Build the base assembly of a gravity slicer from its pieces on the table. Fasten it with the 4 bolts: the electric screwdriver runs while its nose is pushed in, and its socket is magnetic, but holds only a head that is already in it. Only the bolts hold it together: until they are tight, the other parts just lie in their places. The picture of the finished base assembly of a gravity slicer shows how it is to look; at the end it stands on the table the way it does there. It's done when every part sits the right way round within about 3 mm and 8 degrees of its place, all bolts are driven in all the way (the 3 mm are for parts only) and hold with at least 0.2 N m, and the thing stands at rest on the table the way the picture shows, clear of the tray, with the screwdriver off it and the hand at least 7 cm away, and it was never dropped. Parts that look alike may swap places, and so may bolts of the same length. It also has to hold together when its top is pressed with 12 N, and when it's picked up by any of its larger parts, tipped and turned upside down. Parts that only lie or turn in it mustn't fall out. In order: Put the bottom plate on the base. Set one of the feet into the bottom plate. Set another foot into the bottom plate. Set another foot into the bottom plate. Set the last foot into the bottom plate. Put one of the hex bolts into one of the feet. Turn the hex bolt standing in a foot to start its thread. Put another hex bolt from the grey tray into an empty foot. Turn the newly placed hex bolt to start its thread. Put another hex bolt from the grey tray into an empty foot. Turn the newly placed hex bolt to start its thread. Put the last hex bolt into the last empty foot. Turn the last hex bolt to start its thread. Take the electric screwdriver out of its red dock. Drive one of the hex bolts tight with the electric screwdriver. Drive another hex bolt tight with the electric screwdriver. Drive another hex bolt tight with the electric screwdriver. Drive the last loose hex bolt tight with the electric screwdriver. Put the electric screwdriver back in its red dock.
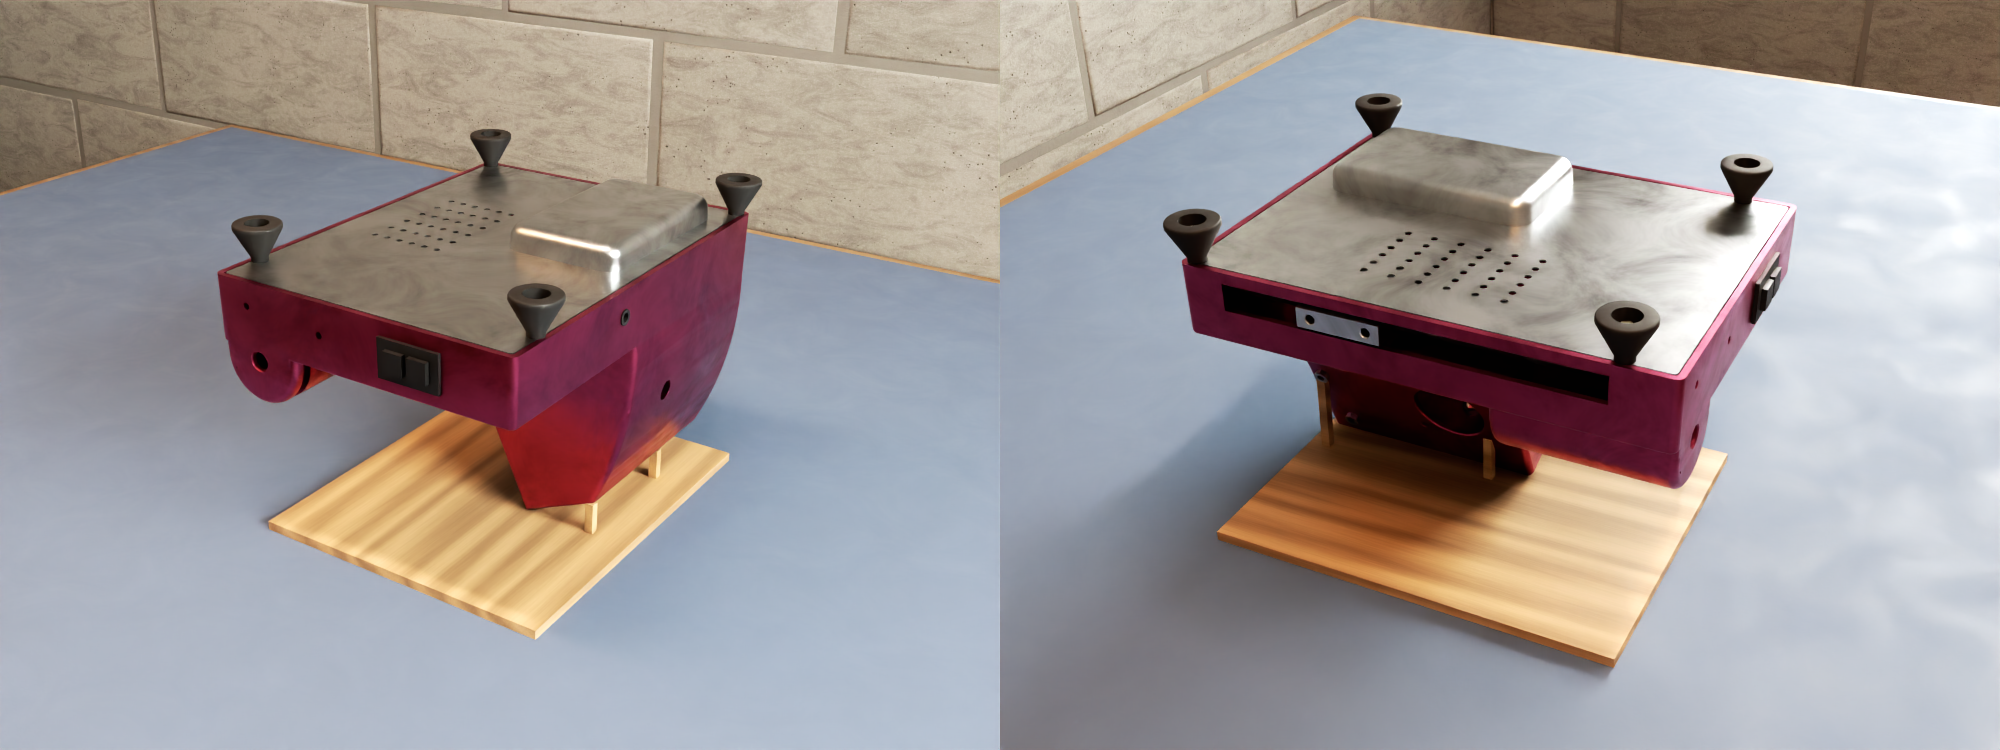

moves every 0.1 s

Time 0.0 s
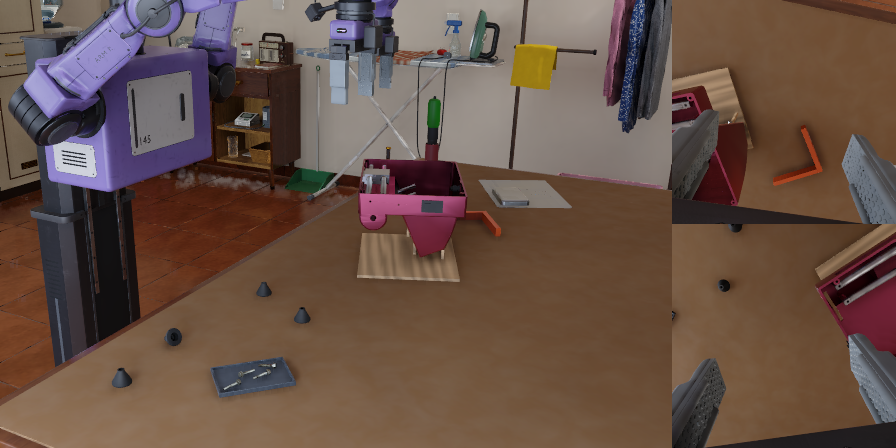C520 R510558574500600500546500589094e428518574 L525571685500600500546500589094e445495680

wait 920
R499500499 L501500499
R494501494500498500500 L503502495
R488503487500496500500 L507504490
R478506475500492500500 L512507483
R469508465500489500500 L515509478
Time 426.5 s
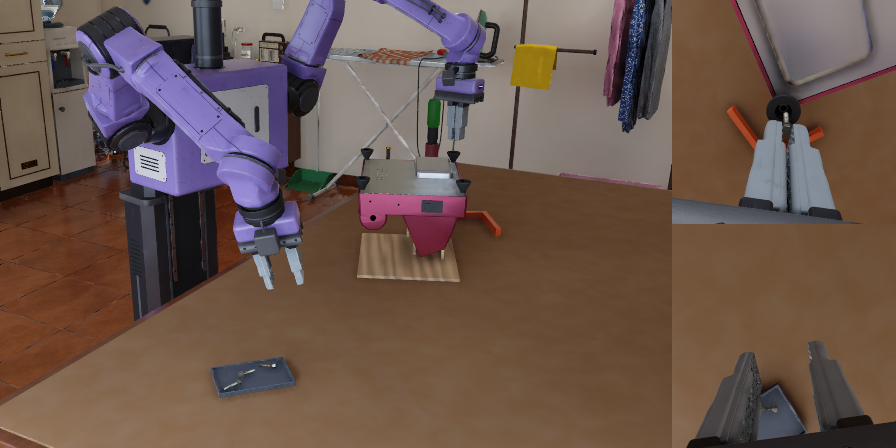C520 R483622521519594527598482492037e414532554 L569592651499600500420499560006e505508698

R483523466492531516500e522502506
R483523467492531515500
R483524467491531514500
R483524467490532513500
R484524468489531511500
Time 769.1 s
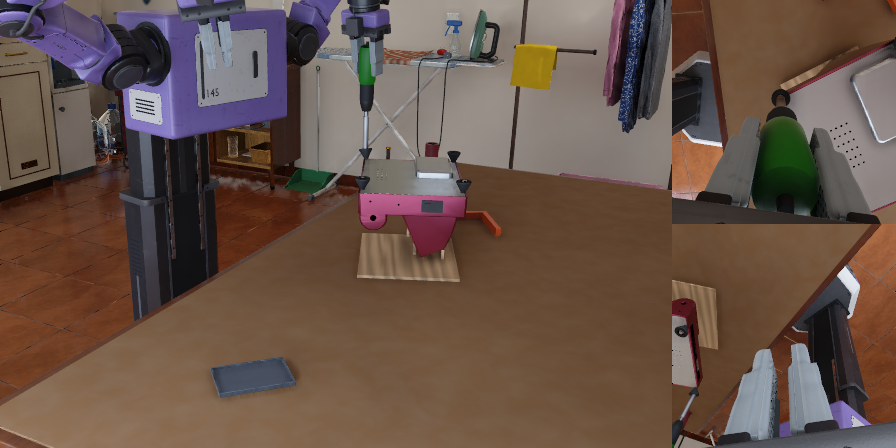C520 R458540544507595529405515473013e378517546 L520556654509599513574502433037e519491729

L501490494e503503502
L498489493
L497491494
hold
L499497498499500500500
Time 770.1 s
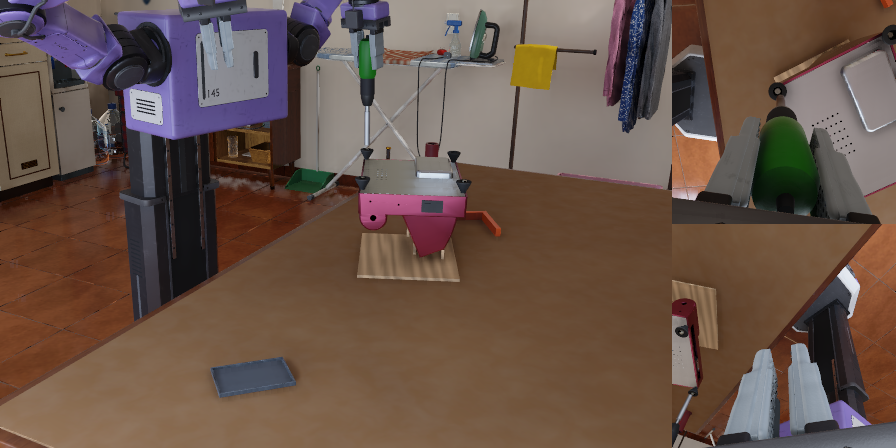C520 R458540544506595529405515473013e378517546 L520553652511599510574499433037e520491729

hold
hold
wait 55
L500499501e505504501
L501499503
L502499504500500501500e510510504
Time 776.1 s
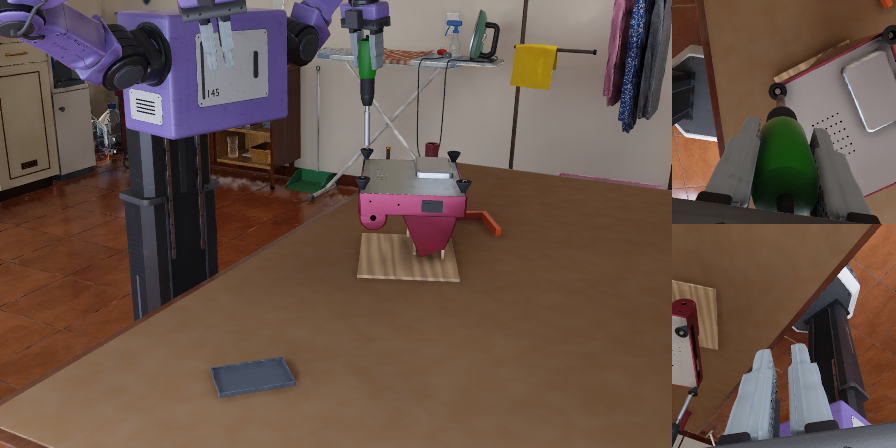C520 R458540544506595530405515473013e378517546 L520553652511599510574498433037e521492729

L502500505
L502500506500500502500e510512505
L503500506
L502501505e510512504
L501503503
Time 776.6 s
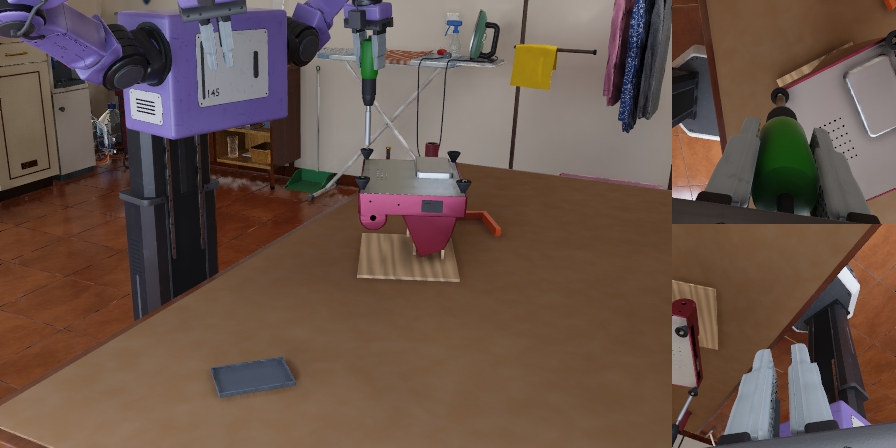C520 R458540544506595530405515473013e378517546 L522554654509599510575500433037e524496732

L500504501e510510500
L500504500
L500503500e508508499
hold
L500501500e507508499
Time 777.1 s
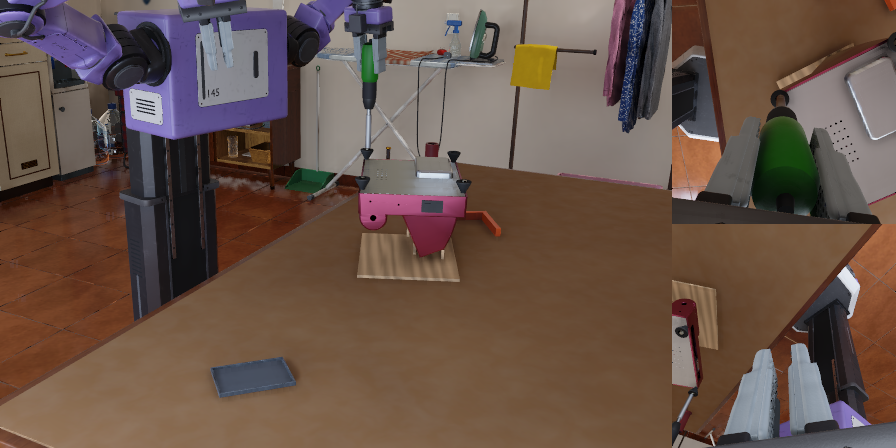C520 R458540544506595530405515473013e378517546 L522556655509599510574500433037e528500732

hold
Le508508498
L500500500
L499500499e507507498
L499500499
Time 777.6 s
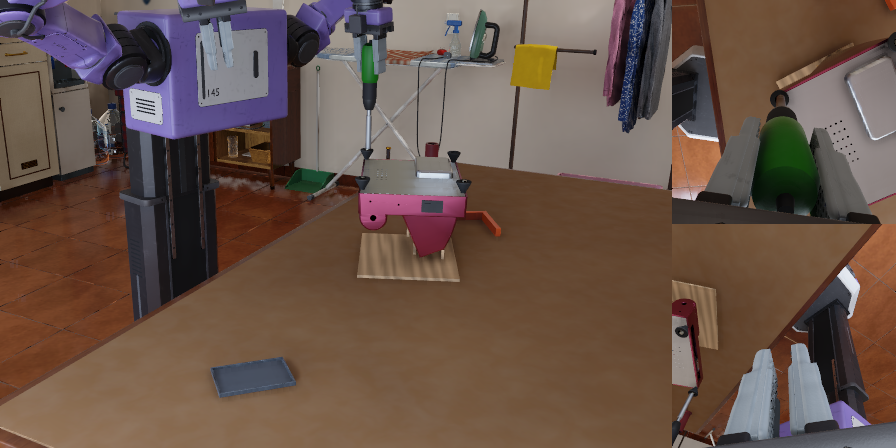C520 R458540544506595529405515473013e378517546 L522556655509599510574500433037e530502731

L499501499e506507497
hold
L499502499
hold
L500503500
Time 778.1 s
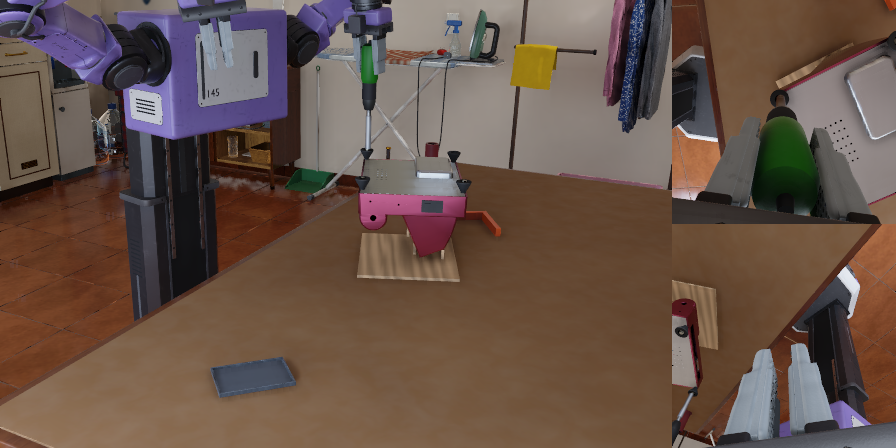C520 R458540544506595529405515473013e378517546 L522556654510599510574500433037e532504730

L500503500
hold
L500503500
hold
hold
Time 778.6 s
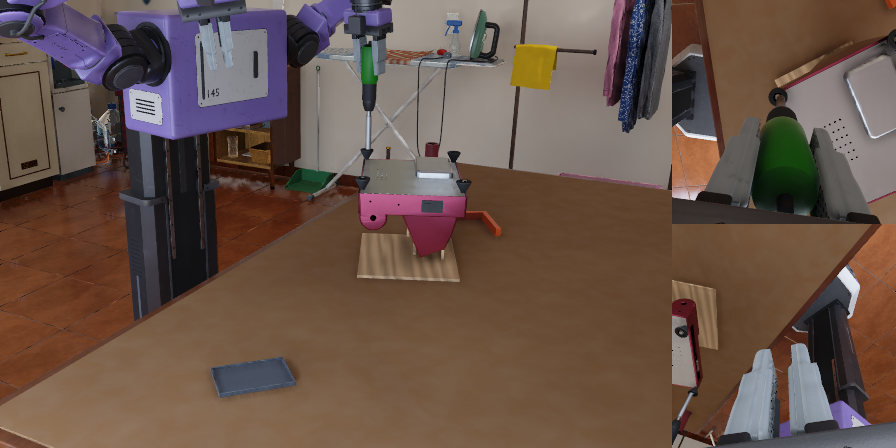C520 R458540544506595530405515473013e378517546 L522556654509599509574499433037e532504730

L499504501
hold
hold
L501504500
hold
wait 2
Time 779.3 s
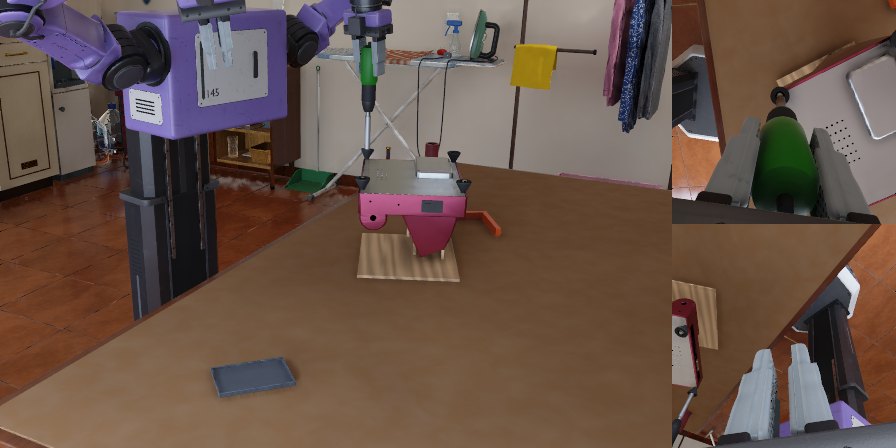C520 R458540544506595529405515473013e378517546 L521557654509599510574500433037e532504730

L501504500
hold
hold
L501505500
hold
L501499500
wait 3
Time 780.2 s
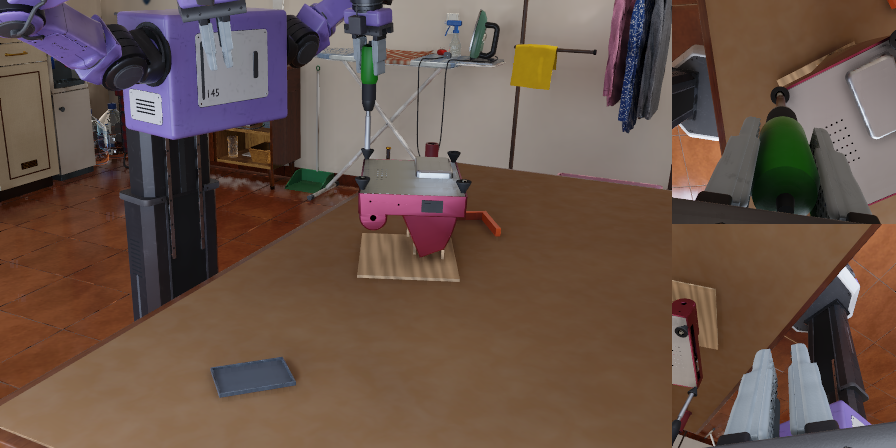C520 R458540544506595530405515473013e378517546 L522556654509599510574500433037e532504730

hold
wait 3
L500499500
L500495500
L498491498
L496489495
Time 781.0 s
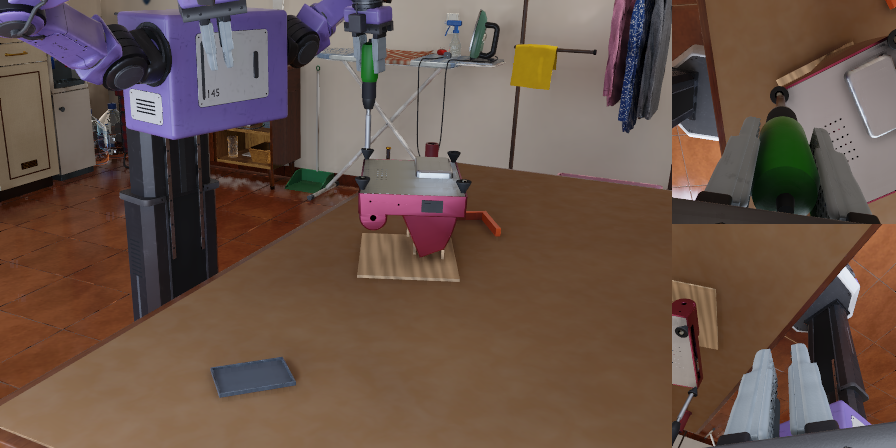C520 R458540544506595530405515473013e378517546 L522555654509599510574500433037e531503730

L495489495
hold
hold
hold
hold
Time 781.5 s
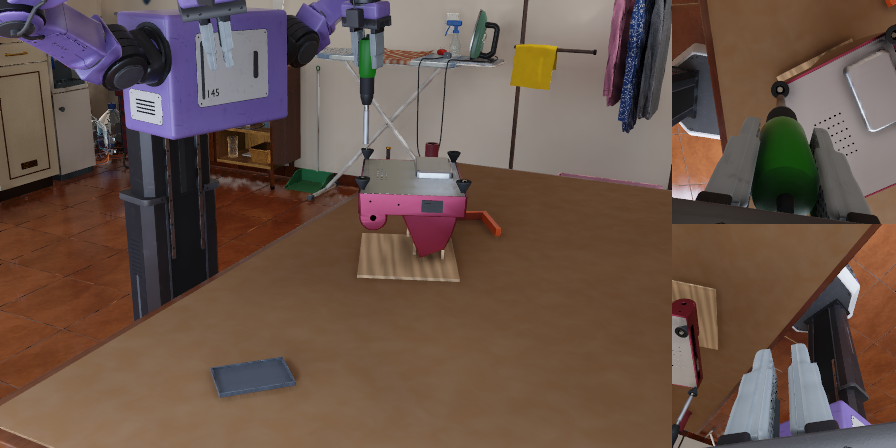C520 R458540544506595529405515473013e378517546 L520553653509599510574500433037e530501729

hold
hold
hold
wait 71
L500500501
L501500503
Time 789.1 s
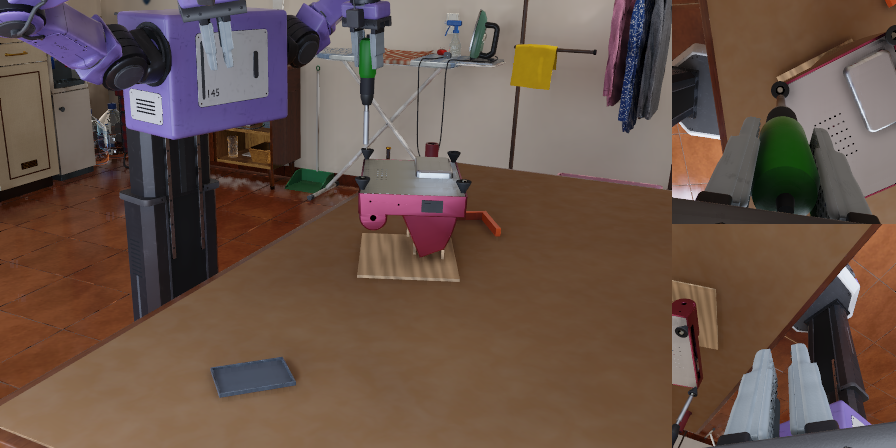C520 R458540544506595530405515473013e378517546 L521553653509599510574500433037e530501729

L502501504
L503501505
L503501506
L502501506
L501503504
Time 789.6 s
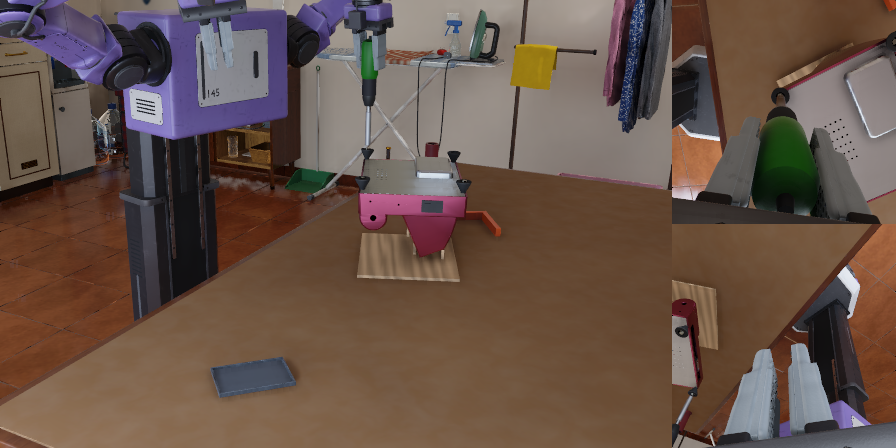C520 R458540544506595530405515473013e378517546 L522554655509599510574500433037e531503731

L500504502
L500504500
L500503500
L500502500
hold
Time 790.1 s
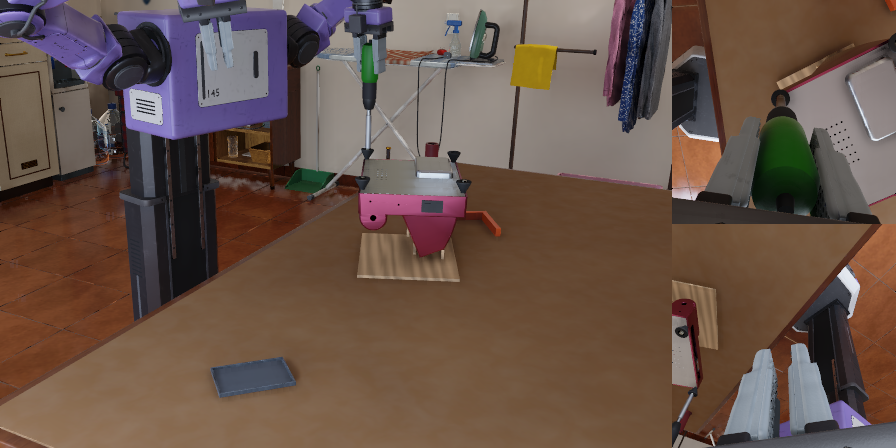C520 R458540544506595530405515473013e378517546 L522556655509599510574500433037e531504731

L499501500
hold
hold
L500500499
L500500498
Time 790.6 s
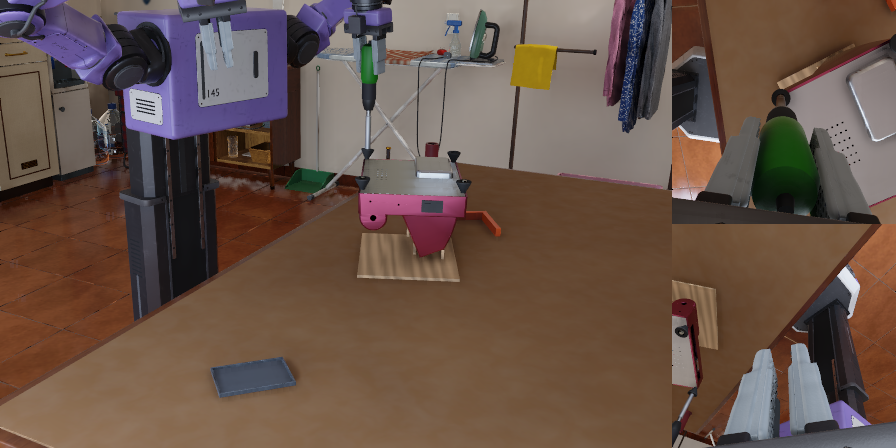C520 R458540544506595529405515473013e378517546 L522556655509599510574500433037e531504731

hold
L499501498
L499501498
L499501497
hold
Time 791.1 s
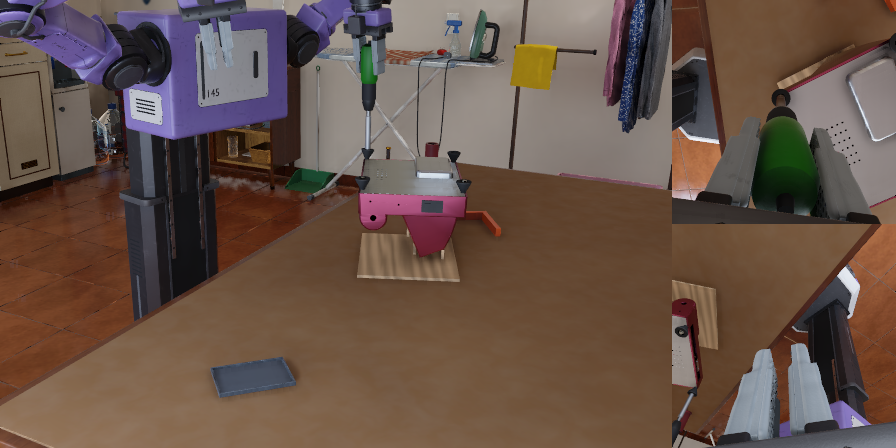C520 R458540544506595529405515473013e378517546 L521556654510599511574500433037e531503730

L499501498
L499502498
L499502499
L499503499
hold
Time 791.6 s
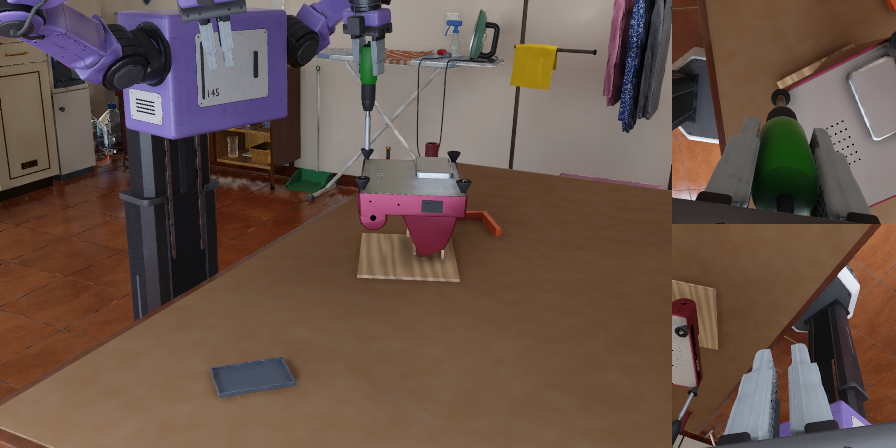C520 R458540544506595529405515473013e378517546 L521557654510599511574500433037e531503730

hold
L500503499
L500503500
L500502500
L500502501
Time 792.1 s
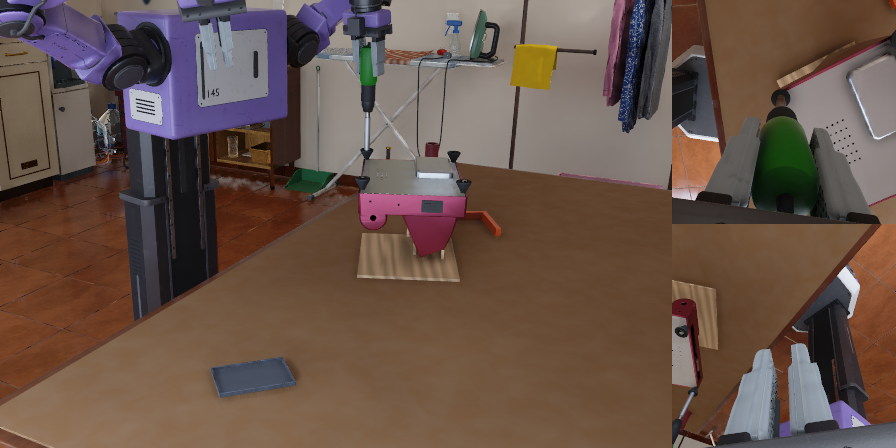C520 R458540544506595530405515473013e378517546 L521557654509599510574500433037e531503730

hold
L500503500
L500503500
hold
L500503500
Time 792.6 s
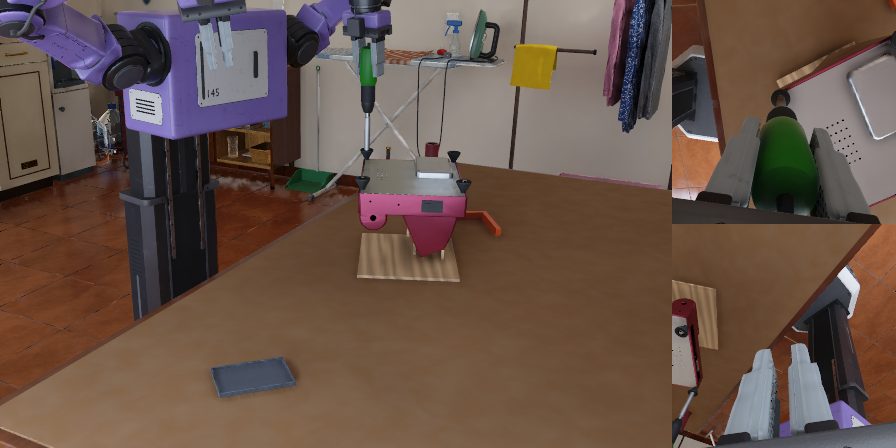C520 R458540544506595529405515473013e378517546 L521557654509599510574500433037e532504730

hold
hold
L500503500
L500504501
hold
